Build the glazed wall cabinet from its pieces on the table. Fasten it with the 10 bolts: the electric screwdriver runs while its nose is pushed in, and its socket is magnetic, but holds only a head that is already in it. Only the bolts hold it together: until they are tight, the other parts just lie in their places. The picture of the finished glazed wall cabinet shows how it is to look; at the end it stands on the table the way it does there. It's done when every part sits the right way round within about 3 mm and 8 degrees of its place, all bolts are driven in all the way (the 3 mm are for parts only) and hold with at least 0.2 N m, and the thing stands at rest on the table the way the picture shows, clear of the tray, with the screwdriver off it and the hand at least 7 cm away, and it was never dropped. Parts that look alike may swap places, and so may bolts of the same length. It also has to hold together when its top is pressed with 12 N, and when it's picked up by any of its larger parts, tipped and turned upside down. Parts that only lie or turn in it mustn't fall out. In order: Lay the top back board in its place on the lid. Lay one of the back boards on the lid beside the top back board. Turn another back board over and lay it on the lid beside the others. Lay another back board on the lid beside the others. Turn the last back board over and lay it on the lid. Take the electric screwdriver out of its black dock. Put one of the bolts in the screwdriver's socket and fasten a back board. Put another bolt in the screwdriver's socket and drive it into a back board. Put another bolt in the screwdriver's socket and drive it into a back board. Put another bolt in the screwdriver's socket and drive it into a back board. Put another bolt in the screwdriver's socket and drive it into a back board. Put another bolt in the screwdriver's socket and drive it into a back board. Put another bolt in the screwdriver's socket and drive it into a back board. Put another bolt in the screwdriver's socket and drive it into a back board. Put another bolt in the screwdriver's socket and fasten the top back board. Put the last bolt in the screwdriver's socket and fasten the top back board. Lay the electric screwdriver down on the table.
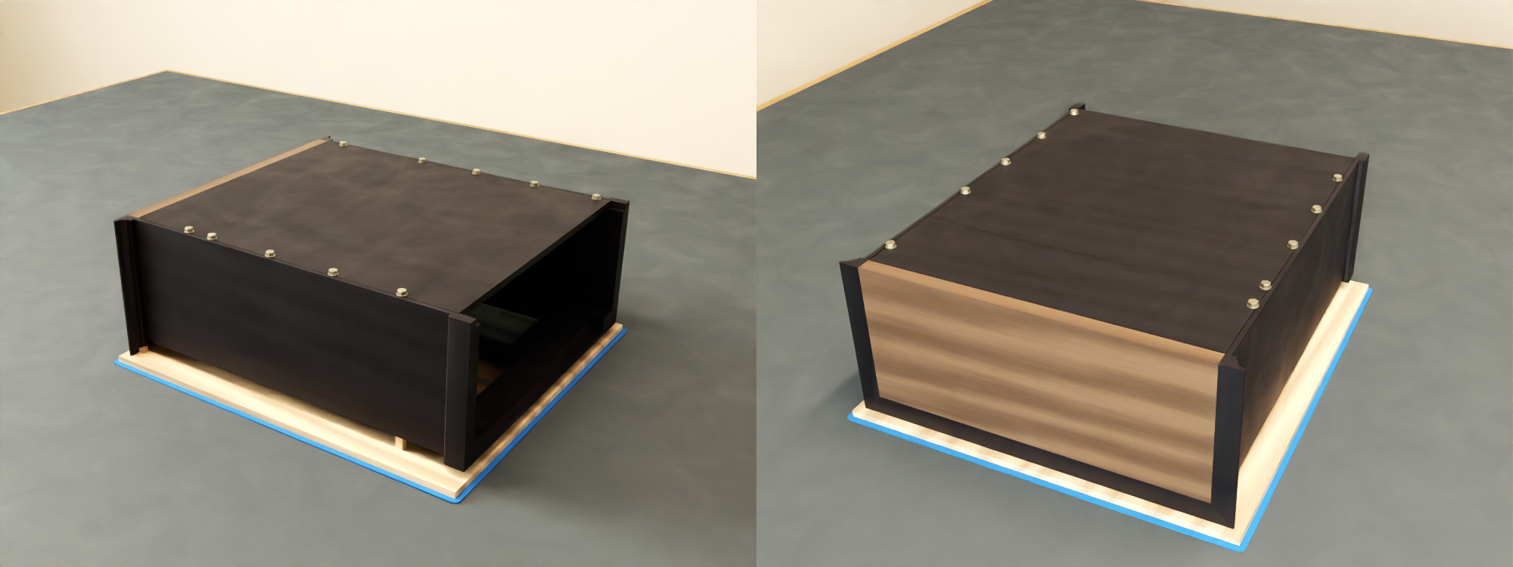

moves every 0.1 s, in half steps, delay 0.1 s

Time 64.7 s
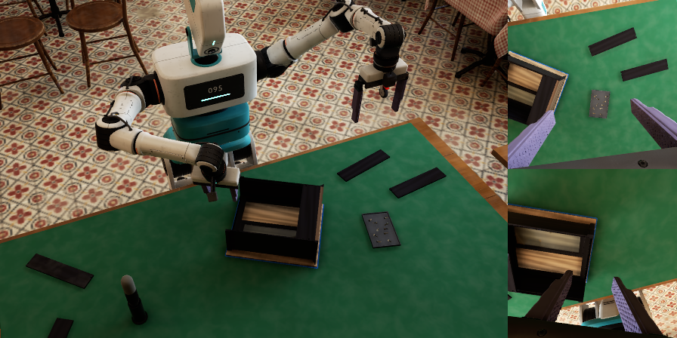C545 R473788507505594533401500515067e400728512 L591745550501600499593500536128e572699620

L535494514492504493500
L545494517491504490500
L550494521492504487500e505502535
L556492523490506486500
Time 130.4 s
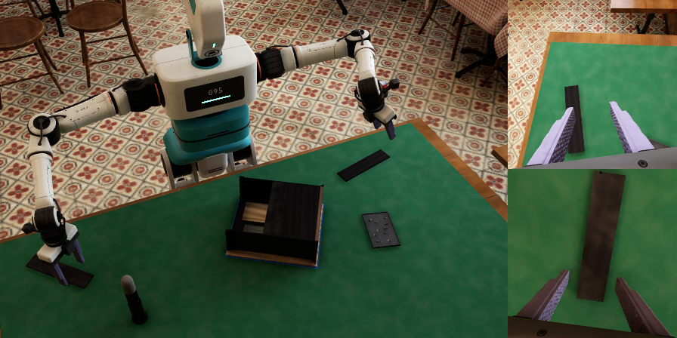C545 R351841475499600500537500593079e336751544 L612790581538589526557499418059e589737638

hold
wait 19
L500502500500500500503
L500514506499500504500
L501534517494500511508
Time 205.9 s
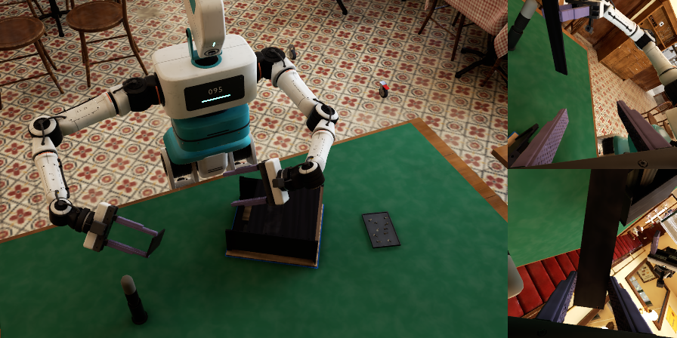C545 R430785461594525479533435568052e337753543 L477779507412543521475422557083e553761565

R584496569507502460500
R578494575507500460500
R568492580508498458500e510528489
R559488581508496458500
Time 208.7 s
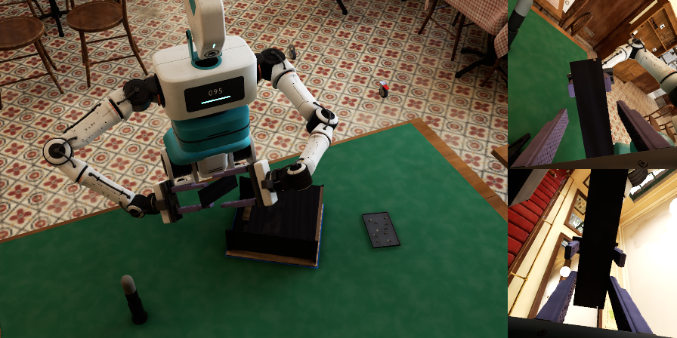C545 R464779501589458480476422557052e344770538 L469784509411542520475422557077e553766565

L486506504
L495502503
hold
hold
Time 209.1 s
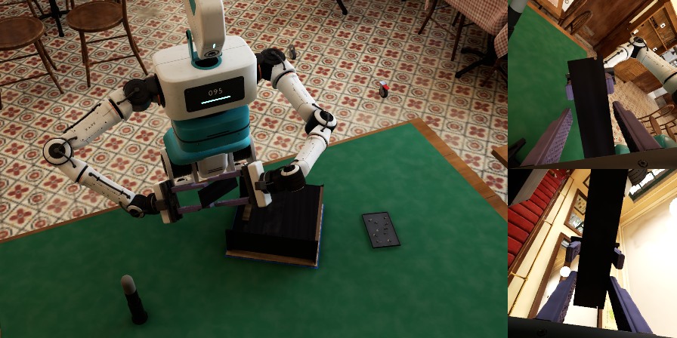C545 R464779501589458480476422557052e344770538 L466785509412542520475422557069e552767565

L500500500500500500460
L500500500500500500460
L500500500500500500460
hold
L500500500500500500460
R500498500501500498500 L501500498500500500490
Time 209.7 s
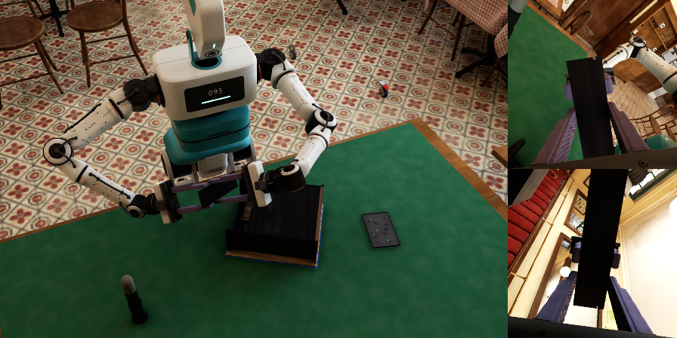C545 R464780501589458480476422557052e344770538 L466785510412542520475422557052e552767565

L500500500500500500490
L500500500500500500490
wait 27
R499500502501500498525
hold
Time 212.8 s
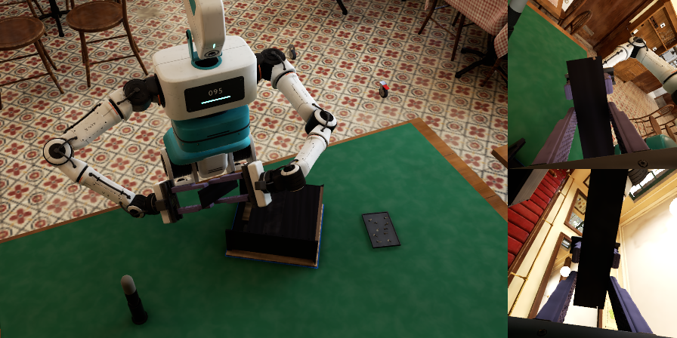C545 R464780501589458480476422557052e344770538 L466785510412542520475422557052e552767565

hold
hold
hold
R491506501
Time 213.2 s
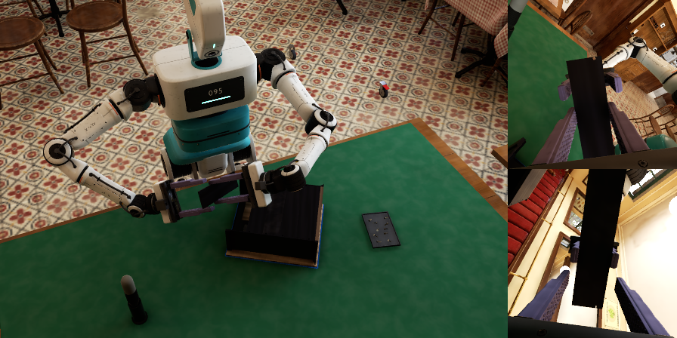C545 R464779501588458480475422557077e344770538 L466785509412542520475422557052e552767565

R475512506
R459518509 L500500500
R452520511
R464504507 L503510503501496490500
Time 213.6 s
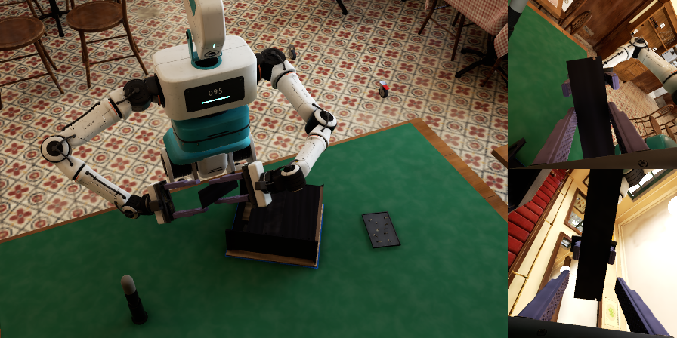C545 R457782503588458480475422557077e341769540 L466785509412542520475422557052e552767565

R483478501 L509524510505492472500
R491464489 L516532516506488458500
R487472477 L519538519507486449500
R476484464 L521542520508482446500
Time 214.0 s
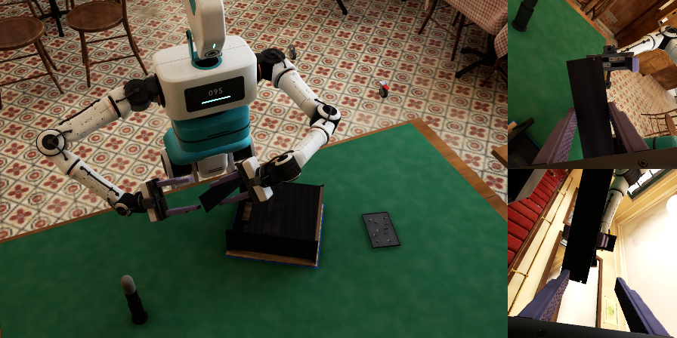C545 R453778502588458480475422557077e338765544 L468791512423561516453428552052e555763566

R467492453 L523544518506480445500
R467498453 L525542519503480446500e495434496
R474500459 L523540518501478448500
R484500471 L526538517499476447500
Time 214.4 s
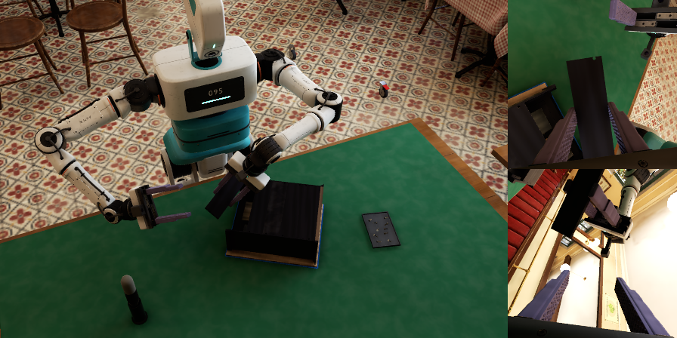C545 R446777492588458480475422557077e337764544 L473801516452587509421453539052e557749566

L528536516496476448500
L528536512494474449500
L527534509491474451500
R500502500 L518538508493480464500
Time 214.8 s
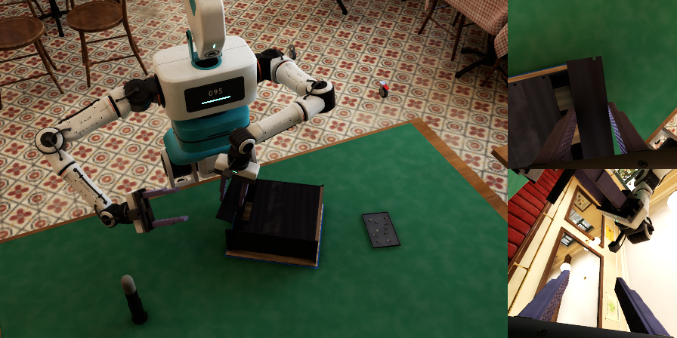C545 R445776490588458480475422557077e338764544 L479809519489599499403489523052e550737563

L510546508497492484500
R500500500499500502500 L505538504
L501518503
L497502501500500500500
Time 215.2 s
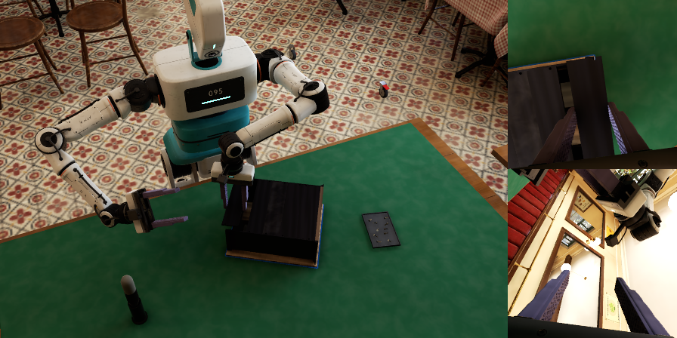C545 R445777490589458480476422557077e338764544 L481817520501600496401502517052e544736561

R500500500
hold
hold
L500500500
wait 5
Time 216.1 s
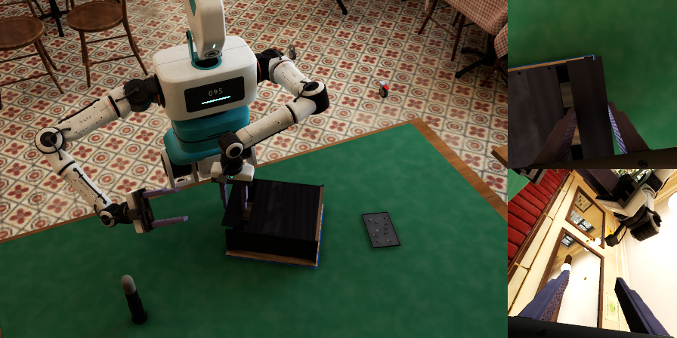C545 R445777490589458480476422557077e338764544 L481817520501600496401502517052e544736561

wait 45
L503504497
L511510493
L513514494
L509512499
L505510504
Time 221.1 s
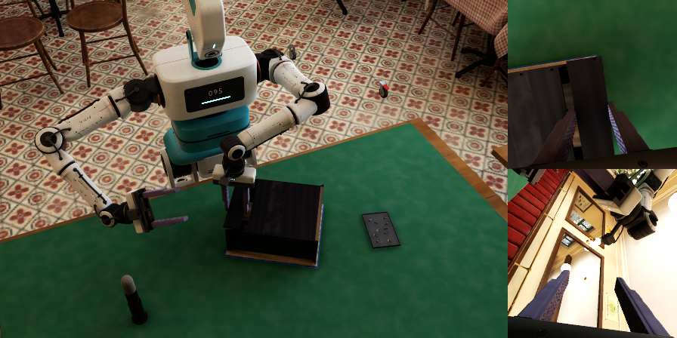C545 R445777490589458480476422557077e337764544 L483819519501600496401502517052e545737561

L502508507
L500508506
L501506504
L501504504
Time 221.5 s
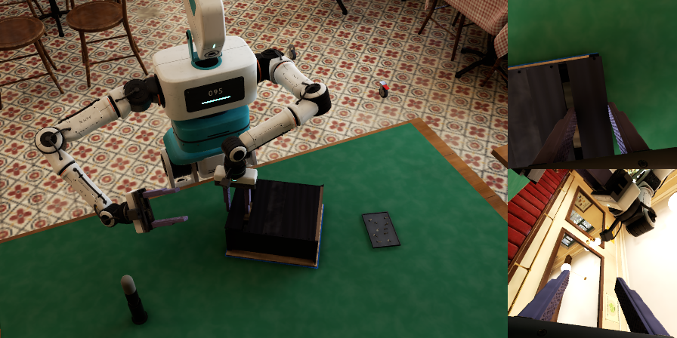C545 R445777490589458480476422557077e337764544 L483821520501600496401502517052e546738561

L501502504
L501504504
L501506504503500499500
L501506504504500499500
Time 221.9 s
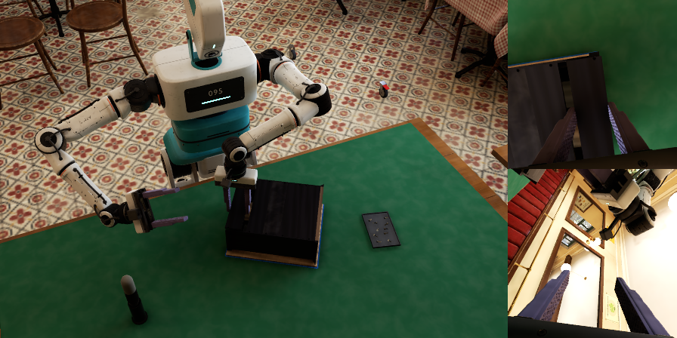C545 R445777490589458480476422557077e338764544 L484821521501600497401502517052e546738561

L501506504504502499500
L499506502504502499500
L500506500
hold
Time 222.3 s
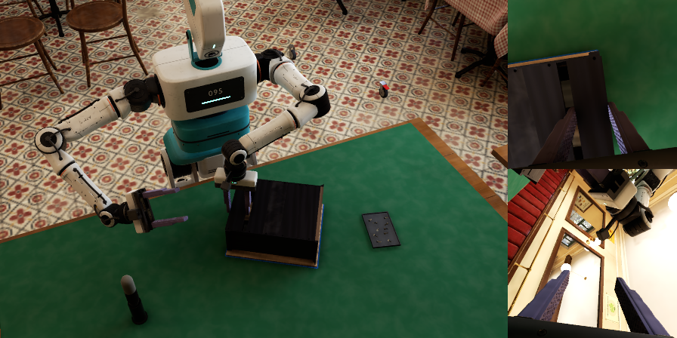C545 R445777490589458480476422557077e338764544 L484823521501600500401501517052e545739561

hold
L501504498
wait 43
L501504498501500498514
L501504498501500498507
hold
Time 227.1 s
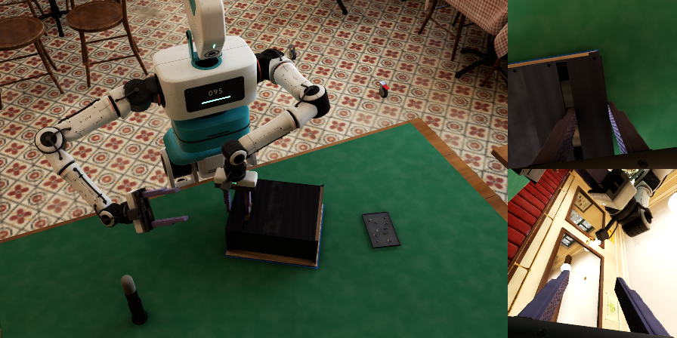C545 R445776490589458480476422557077e338764544 L484823521501600500401501517052e545739561

hold
hold
hold
L499496502
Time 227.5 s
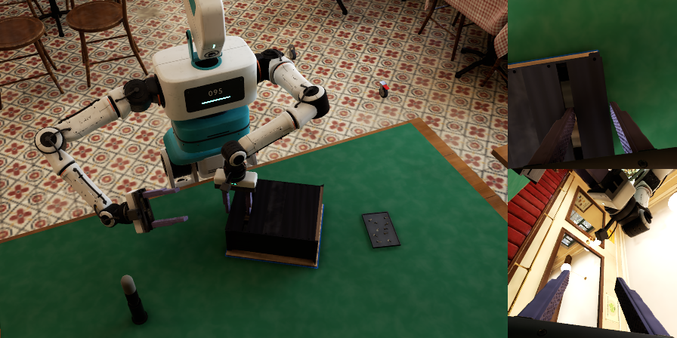C545 R445777490589458480476422557077e337764544 L484823520502600500401502517059e545740560

L499482502
L498472499
L494474500
L480484508
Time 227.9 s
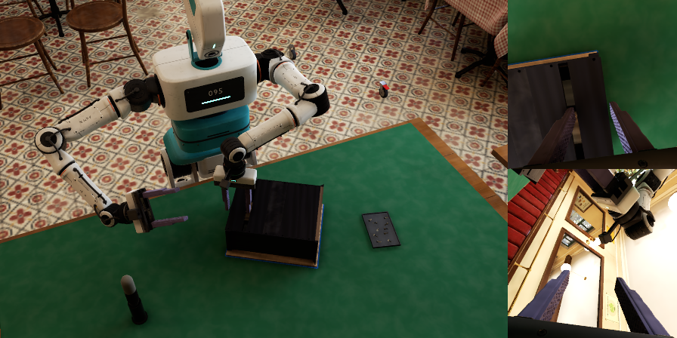C545 R445777490589458480476422557077e337764544 L483819521502600500401502517059e545738561

L451496519
L430502525
L425506529
L439512526
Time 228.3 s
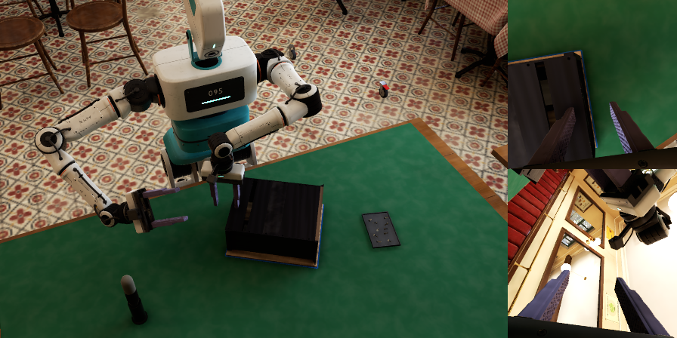C545 R445777490589458480476422557077e338764544 L472818525502600500401502517059e538737558

L468522512
L495528503
L511526499
L518520498
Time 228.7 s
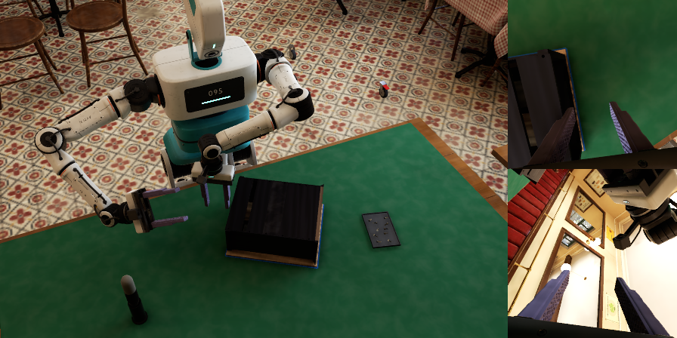C545 R445777490589458480476422557077e337764544 L466823528502600500401502517059e532739556

L520510496
L520504496
L516500497
L511500498
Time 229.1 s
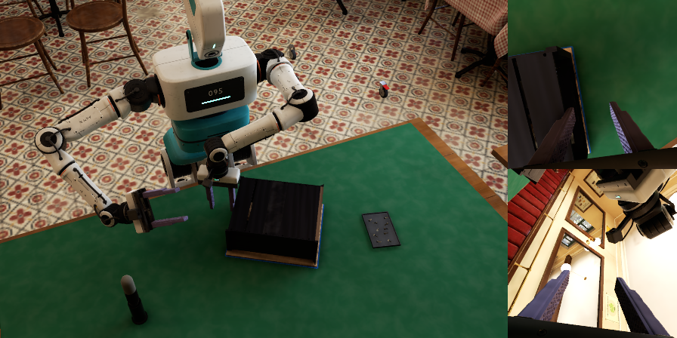C545 R445777490589458480476422557077e337764544 L470825527502600500401502517059e536740557

L509498499
L506498500
L504500499
hold
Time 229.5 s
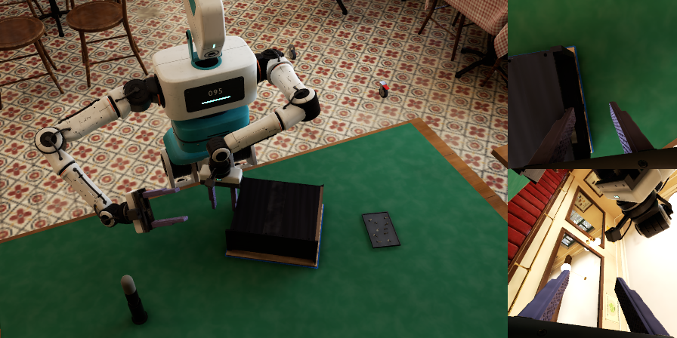C545 R445777490589458480476422557077e337764544 L472825527502600500402502517058e537740557

hold
hold
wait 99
R501500498502500501503
R501504484515494507500 L497498501
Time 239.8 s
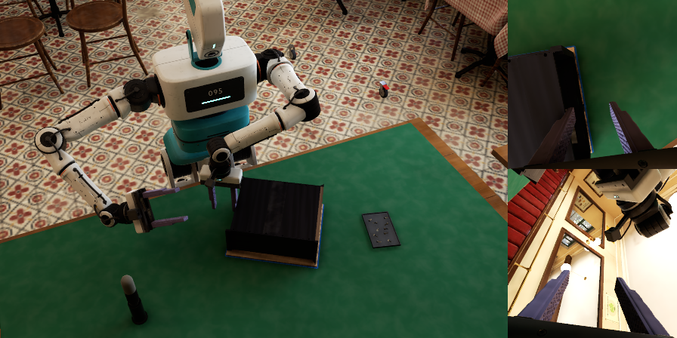C545 R445777490589458480476421557077e337764544 L472825527501600500402501517058e537740558

R501508466531488515500 L490494503
R496512450545486522494 L493476502
R492516442556486528493e495470503 L504458499
R488516441560488529500 L525458500
